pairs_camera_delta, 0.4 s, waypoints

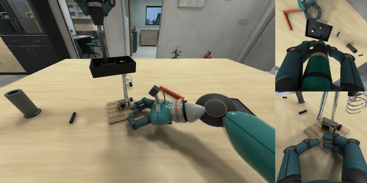R -23 77 332, -82 16 55, 40 -54 74, 6, tips 0 -12 129, 12 11 131, -12 12 131. L -94 -182 198, 1 81 58, -86 31 -41, 17, tips 0 17 144, 12 -19 146, -12 -15 146. Base. Head 0 35. Camera 273, 0 -82 -57

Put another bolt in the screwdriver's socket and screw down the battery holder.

R: position x=+0 y=+10 z=+7 rotation rx=-0.8 ry=+0.1 rz=-0.3 grip=+6 thumb thumb_x=+0 thumb_y=+0 thumb_z=+0 index index_x=+0 index_y=+0 index_z=+0 middle middle_x=+0 middle_y=+12 middle_z=+8 | L: position x=+0 y=+1 z=+2 rotation rx=-0.3 ry=+0.1 rz=+0.0 grip=-15 thumb thumb_x=+0 thumb_y=-23 thumb_z=-11 index index_x=+0 index_y=+23 index_z=-11 middle middle_x=+0 middle_y=+16 middle_z=-6 | base forward=+0 left=+0 turn_left=+0.0
